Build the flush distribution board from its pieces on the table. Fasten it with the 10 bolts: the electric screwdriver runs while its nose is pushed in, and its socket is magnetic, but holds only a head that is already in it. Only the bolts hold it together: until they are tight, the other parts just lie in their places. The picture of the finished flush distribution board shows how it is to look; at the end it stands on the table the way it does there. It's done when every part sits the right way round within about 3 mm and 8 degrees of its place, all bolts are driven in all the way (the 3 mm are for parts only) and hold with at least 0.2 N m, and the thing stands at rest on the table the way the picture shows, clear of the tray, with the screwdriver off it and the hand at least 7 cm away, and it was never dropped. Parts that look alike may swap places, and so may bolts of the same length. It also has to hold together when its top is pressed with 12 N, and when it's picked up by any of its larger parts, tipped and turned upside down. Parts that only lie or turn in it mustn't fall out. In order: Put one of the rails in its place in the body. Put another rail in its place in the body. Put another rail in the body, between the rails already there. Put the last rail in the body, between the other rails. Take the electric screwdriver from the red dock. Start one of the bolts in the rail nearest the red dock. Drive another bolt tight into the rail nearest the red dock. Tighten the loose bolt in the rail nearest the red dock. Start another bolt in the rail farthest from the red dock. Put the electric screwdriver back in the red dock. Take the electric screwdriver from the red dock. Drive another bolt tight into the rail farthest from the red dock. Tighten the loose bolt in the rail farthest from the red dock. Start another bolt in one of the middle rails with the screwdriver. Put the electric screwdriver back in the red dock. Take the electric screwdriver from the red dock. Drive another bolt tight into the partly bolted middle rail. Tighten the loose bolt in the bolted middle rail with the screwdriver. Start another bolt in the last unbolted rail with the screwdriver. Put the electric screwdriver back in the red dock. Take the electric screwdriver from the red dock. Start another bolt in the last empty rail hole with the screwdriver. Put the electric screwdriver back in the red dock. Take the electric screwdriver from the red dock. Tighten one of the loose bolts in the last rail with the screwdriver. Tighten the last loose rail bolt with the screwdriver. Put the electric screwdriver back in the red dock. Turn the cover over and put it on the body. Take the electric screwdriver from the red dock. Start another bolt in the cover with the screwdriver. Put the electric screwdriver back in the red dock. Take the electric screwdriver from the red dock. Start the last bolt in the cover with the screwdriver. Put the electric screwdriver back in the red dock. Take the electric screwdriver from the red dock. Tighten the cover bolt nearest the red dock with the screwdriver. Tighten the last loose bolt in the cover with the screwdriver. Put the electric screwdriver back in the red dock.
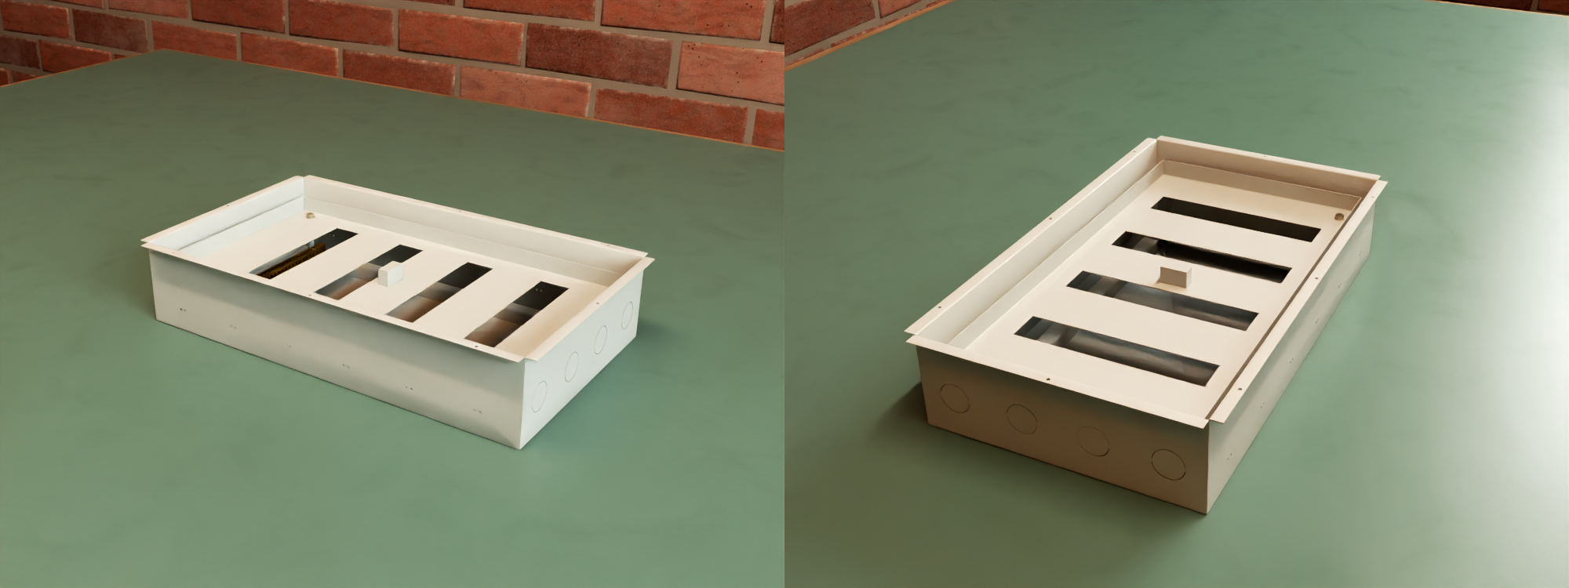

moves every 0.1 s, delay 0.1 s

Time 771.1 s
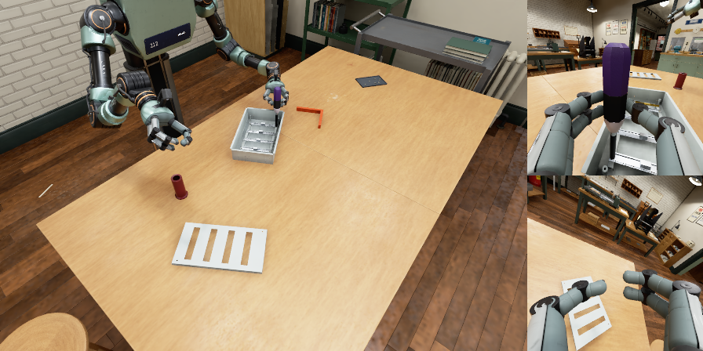C546 R445628401560535428446452431020t500481629i512518631m488518631e357656478 L512684539502509400400502498024t500520646i512479646m488479646e451672650

hold
hold
hold
hold
hold
hold
hold
hold
hold
hold
hold
hold
hold
hold
hold
hold
hold
hold
hold
hold
hold
hold
hold
hold
hold
Li500519493
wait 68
Lm500517494
hold
hold
hold
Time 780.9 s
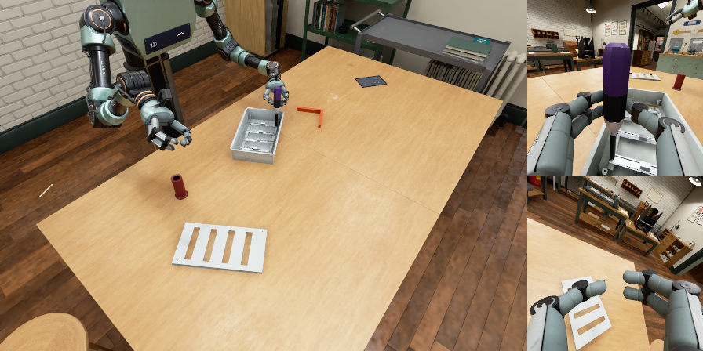C546 R445628401560535428446452431020t500481629i512518631m488518631e357656478 L512683539501509400400502499024t500520646i512479646m488479646e451672650

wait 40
L499497501
L499494501
L499488501
L499480500
L500472499500500499500
